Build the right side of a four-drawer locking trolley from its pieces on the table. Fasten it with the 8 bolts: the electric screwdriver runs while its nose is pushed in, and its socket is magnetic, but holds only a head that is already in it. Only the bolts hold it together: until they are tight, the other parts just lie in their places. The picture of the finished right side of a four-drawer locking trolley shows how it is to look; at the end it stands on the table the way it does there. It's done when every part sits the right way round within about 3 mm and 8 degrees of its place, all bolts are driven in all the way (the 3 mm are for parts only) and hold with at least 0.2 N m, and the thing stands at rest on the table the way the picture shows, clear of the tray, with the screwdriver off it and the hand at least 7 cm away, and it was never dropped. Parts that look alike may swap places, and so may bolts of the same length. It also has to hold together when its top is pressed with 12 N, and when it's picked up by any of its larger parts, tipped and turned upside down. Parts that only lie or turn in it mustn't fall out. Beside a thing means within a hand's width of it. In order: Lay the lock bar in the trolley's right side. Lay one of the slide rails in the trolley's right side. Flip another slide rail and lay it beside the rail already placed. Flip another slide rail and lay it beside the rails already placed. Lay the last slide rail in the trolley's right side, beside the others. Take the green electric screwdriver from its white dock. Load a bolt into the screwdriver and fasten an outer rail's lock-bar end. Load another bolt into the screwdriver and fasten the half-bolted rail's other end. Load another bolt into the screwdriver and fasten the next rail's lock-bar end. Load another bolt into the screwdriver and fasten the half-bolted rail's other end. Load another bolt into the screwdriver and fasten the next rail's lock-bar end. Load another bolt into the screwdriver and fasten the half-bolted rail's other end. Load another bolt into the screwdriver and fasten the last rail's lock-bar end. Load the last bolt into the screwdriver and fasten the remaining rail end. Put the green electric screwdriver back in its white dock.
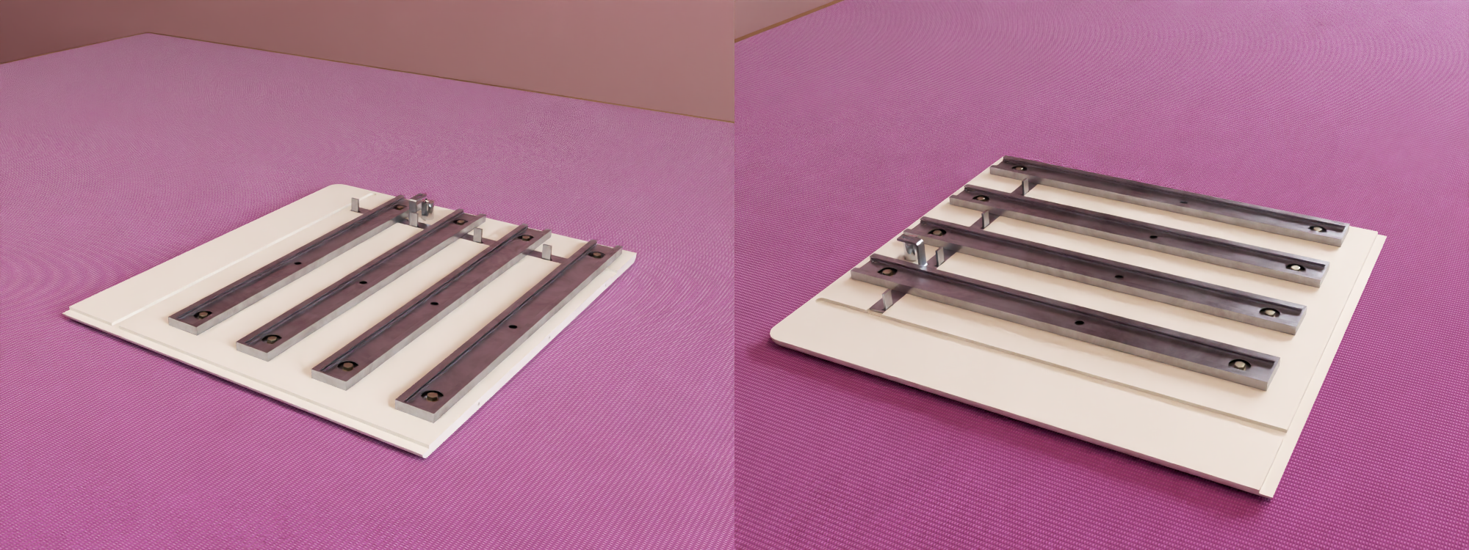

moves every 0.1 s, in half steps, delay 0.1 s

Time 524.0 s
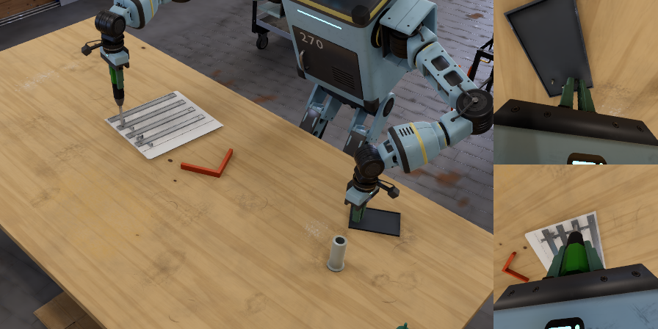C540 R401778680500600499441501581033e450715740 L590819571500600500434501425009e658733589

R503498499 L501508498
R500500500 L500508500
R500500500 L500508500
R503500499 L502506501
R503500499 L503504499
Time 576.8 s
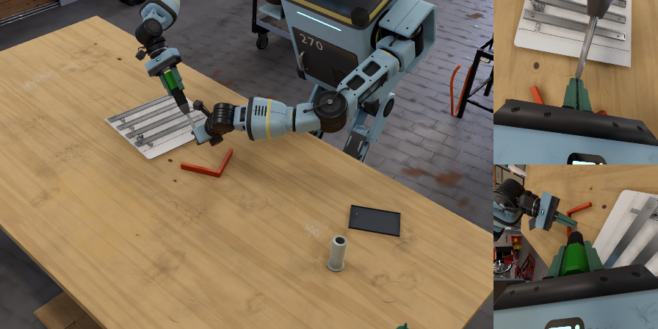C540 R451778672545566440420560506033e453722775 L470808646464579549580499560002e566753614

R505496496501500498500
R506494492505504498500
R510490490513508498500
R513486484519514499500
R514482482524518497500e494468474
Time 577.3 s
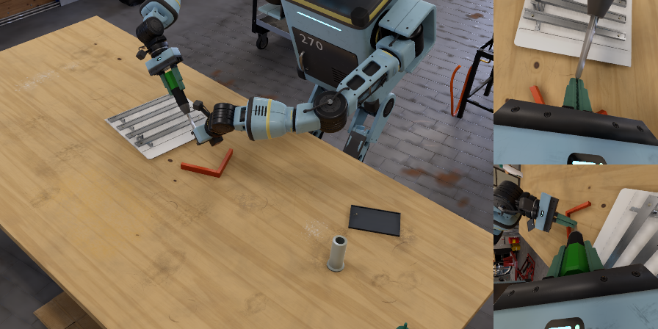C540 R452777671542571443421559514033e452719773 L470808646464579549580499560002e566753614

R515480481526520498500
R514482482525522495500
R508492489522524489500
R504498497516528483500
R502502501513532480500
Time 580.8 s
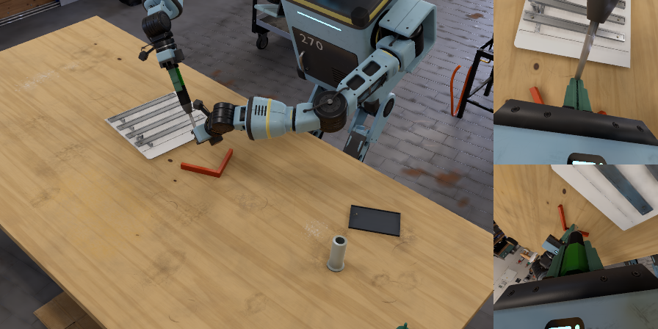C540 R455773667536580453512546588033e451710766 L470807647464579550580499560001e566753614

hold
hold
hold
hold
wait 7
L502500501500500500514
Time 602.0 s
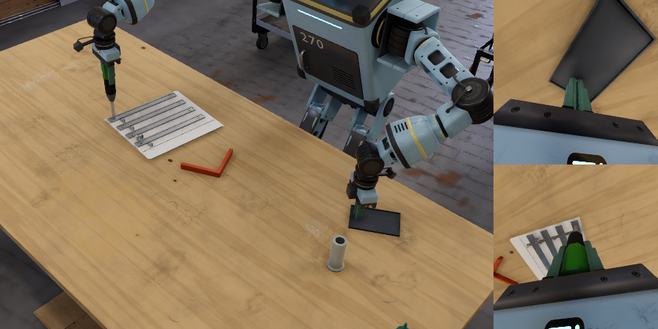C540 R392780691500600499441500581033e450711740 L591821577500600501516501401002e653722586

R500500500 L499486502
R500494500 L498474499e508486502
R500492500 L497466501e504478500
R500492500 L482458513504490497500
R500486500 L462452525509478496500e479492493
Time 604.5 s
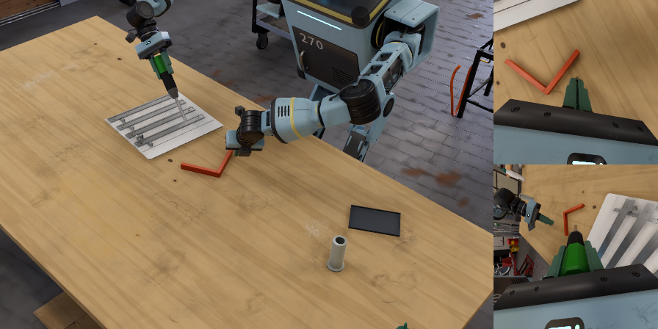C540 R444770680544567440420559507033e455718780 L496806633479584550597511522002e577732597

R515512481 L410504550514458496500e441512550
R506506489 L414504547514460496500
R502502496 L431504540511468497500
L450504530508476498500
L466500518505484498500
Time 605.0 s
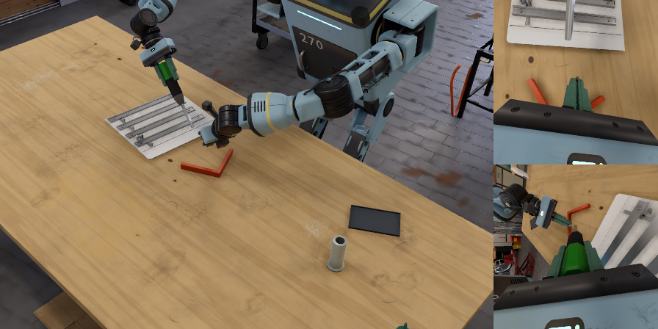C540 R446772676544566440420559506033e454718778 L474807645466579550584502554002e564736609

L479500509503490499500
R500498500 L489502503
L496502503500498500500
L500500500
hold
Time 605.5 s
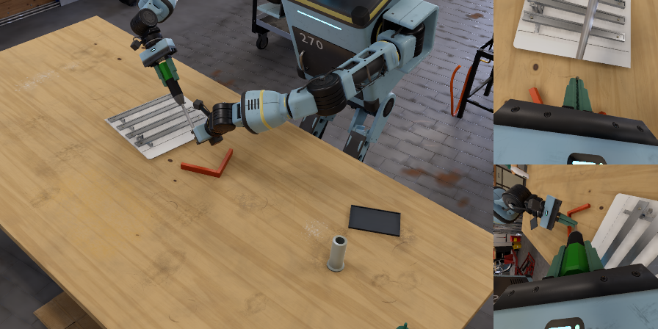C540 R446772676544566440420559506033e454718778 L470808647463579549580500560002e562737612

hold
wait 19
R503500499
R506506497
R511512492
R515516490
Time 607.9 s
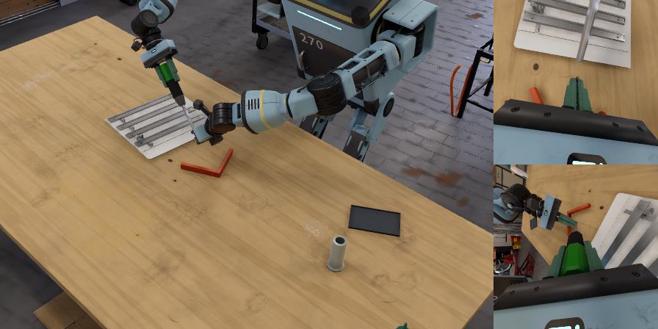C540 R447774676544566440420559506033e454719777 L470807647463579549580500560002e562737612

R513516489
R512514490
R511512492
R507508495 L500498500
R505504496498500499500
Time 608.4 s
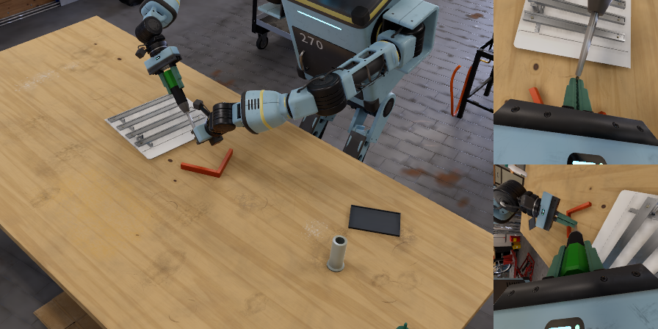C540 R450778673544566440420559506033e453720775 L470807647463579549580500560002e562736612

R503502495
R503502495
hold
R504498497
R504498497
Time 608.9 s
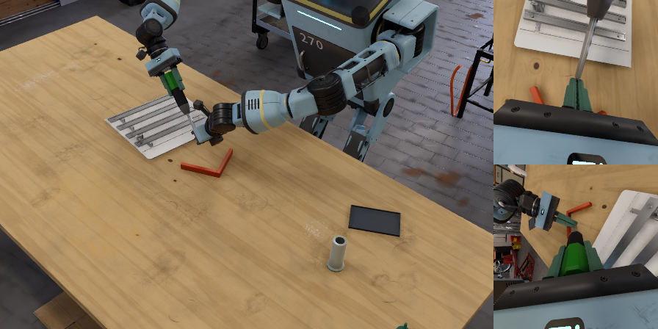C540 R451778672545566440420559506033e453720775 L470808646463579549580500560002e562736611

R505496496501502498500
R506492492505506498500
R508488489513510498500
R511484483520514497500e495472479
R515482481524518497500
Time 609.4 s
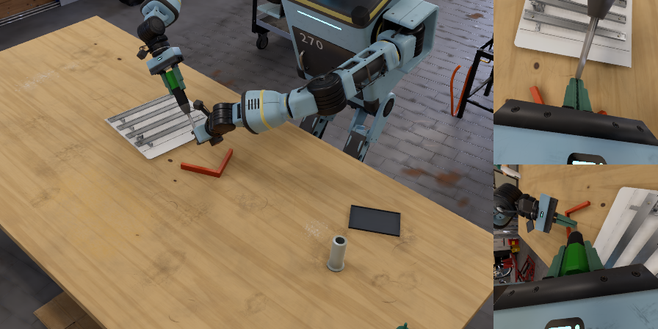C540 R452776670541572444421559518033e452717772 L470808646464579549580500560002e562736612

R516482479526522498500
R513488484525524495500
R507492490518526487500
R502500496514530482500
R501502498513532480500
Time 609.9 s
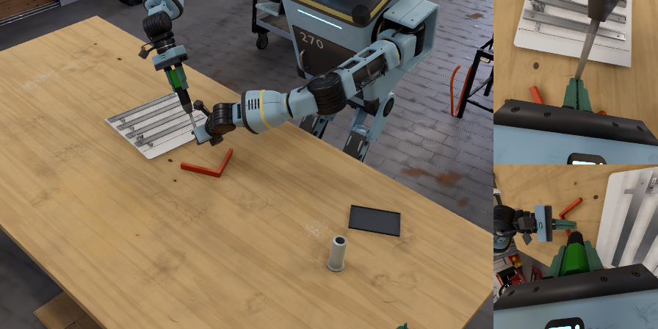C540 R455773667536580452433558546033e451711767 L470808647464579549580500560002e562736612

R501500498513532480500e500490496
R501500498512532482500
R501498498512532482500
R500500500512532482500
R500500500512532482500
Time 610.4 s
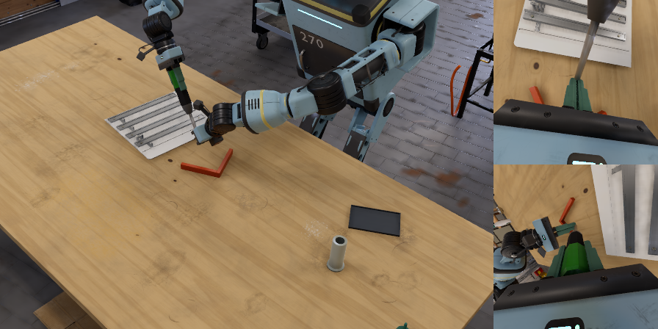C540 R455773667536580452461560570033e451709766 L470808647463579549580500560001e562736612

R500500500512532482500
R501500498513532480500e500502500
R501498498513532480500
R500500500512532482500
R502500501511530483500
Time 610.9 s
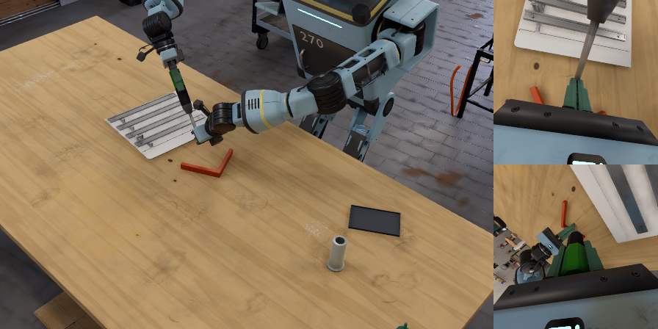C540 R455773667536580452493554584033e452708766 L470808646463579549580500560001e562736612

R500498500510526485500
R501498498508520489500
R501500498506514492500
R500500500503508495500
R500500500501504498500
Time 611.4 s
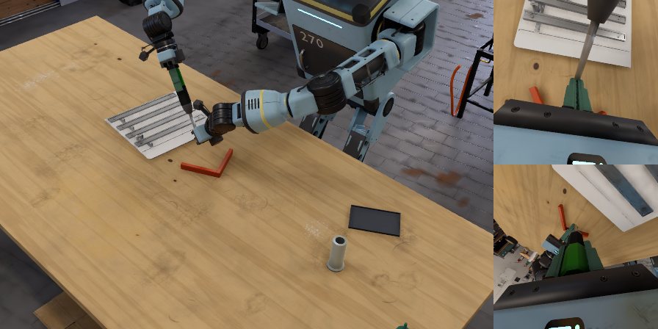C540 R455773668536580452512547587033e452708766 L470808647463579549580500560002e562736613

hold
hold
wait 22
L499500502502500501514
L499500502502500501508
hold
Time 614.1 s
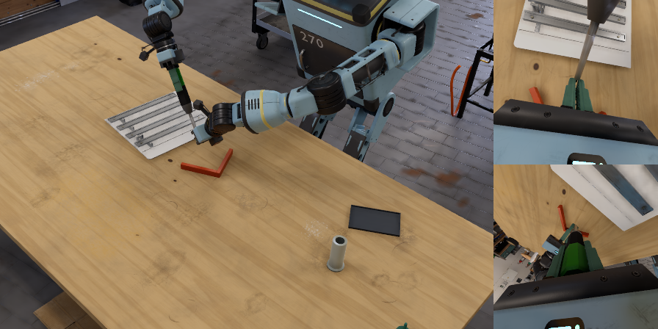C540 R455774668535580452513547587033e452707766 L470808647463579550580500560009e562737613

R500498500498500499500
R500494500 L503496499
R497488505 L506488494
R493478510 L509480487
R489472521500500500500 L516474479
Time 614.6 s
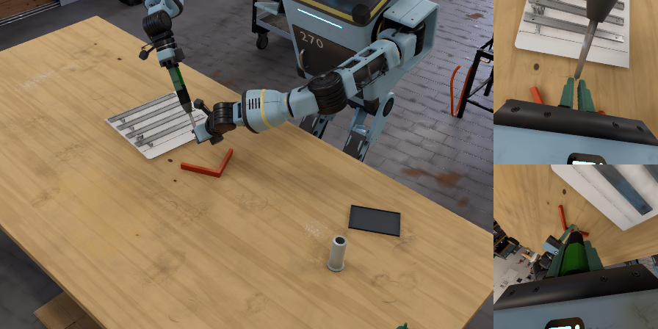C540 R454772669535580452513547587033e452707768 L471805646463579550580500560009e563735611

R486472531503496504500 L527472476498500499500
R484480551508488511500 L545474467494500494500
R481486569511478517500 L560474460490500493500
R479490586515472524500 L576472452489500492500
R479492595518470526500 L585470448488500489500
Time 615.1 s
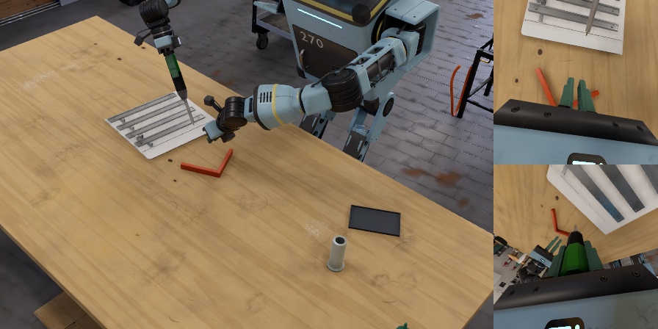C540 R449767684531588463495540591033e455706777 L484798636466583544580500560009e573724599

R477492603518468526500 L591470444488500489500e560434455
R475492607518466526500 L591470444486502488500
R473490606519466528500 L592468442486502488500
R475488602519468528500 L590468441486500488500
R477490599520468526500 L589470443486500488500
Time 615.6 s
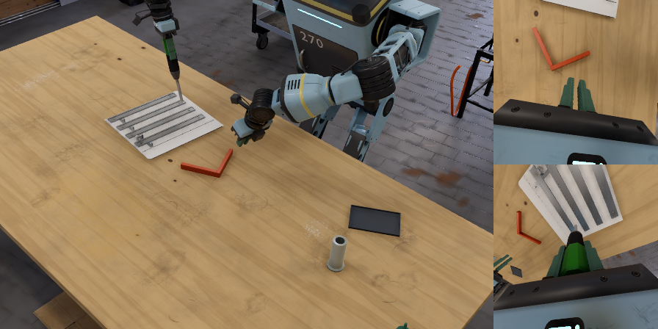C540 R442765712515598486459519590033e461710791 L508790621475591533580500560009e591707589

R478496588517470523500 L589470443486502488500e566450483
R482504568515476519500 L591470444488502489500
R486512547510482515500 L594468443488500489500
R493528530 L595470442486500488500e582476487
R497538519 L591468440486500488500
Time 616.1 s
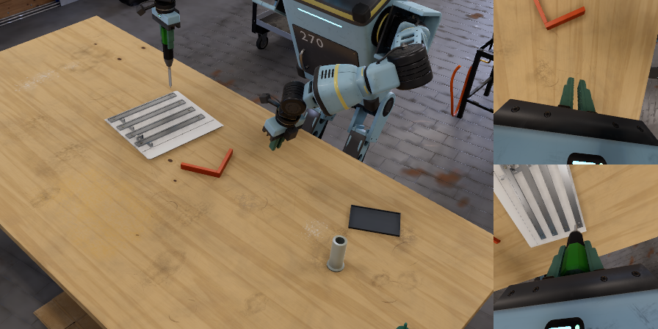C540 R438768728501600498441502581033e466716800 L533781606483596522580500560009e611697584

R498540508502500501500 L592468442486500488500e585490493
R499532502 L593466445486500488500e589500495
R500520500e498502499 L593470445486500488500
R500510500 L590472446486502488500e582510503
L586472446486502488500
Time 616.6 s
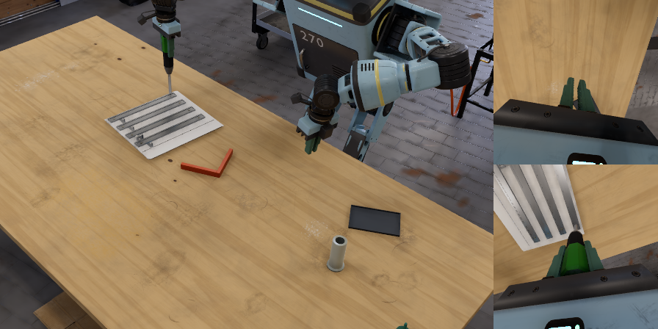C540 R438776729500600500441501581033e466718801 L557773592493599510580500560009e635697584

L576468447487500491500
L564478457491500491500
L547484466493500492500e537516506
Re500502500 L530488478494500494500
L517492489e515514501
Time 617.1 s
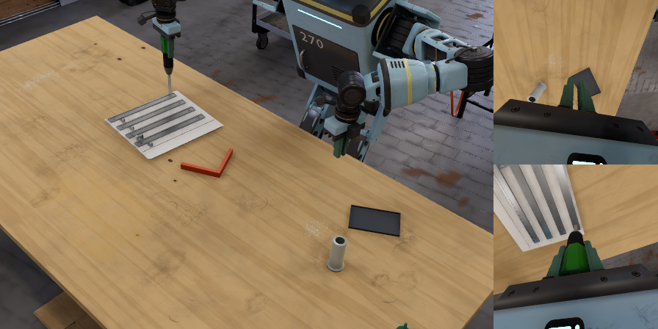C540 R438776729500600499442501581033e466718801 L572768582500600501580499560009e648699586

L506492494
L505506498
hold
hold
hold
hold
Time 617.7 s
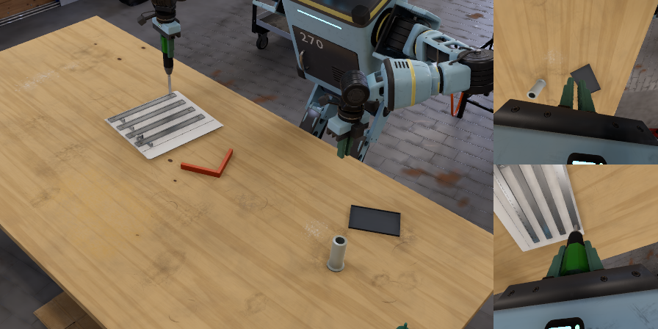C540 R437776729500600499441501581033e466718801 L573767581500600501580500560009e650700586

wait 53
R500502500
R500504500
R500504500
R501504498
R502502501
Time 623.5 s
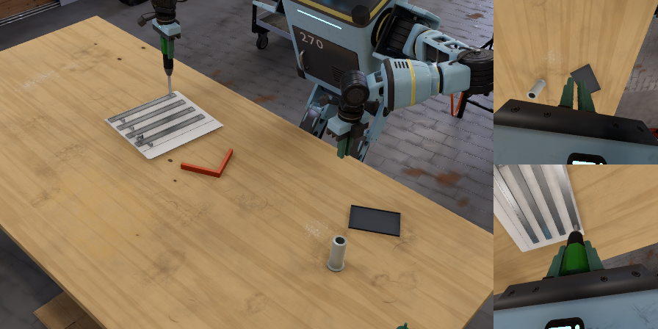C540 R437777729500600499442501581033e466718801 L573767581500600501580500560009e649700586

hold
hold
R500498500
R500500500
hold
R500502500
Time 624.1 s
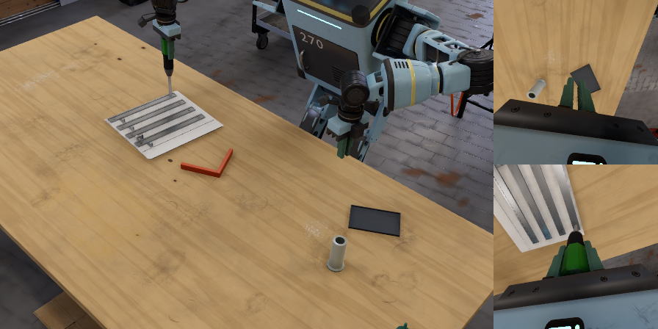C540 R438778729500600499441501581033e466719801 L573767581500600501580500560009e649700586

hold
R501500498
hold
hold
hold
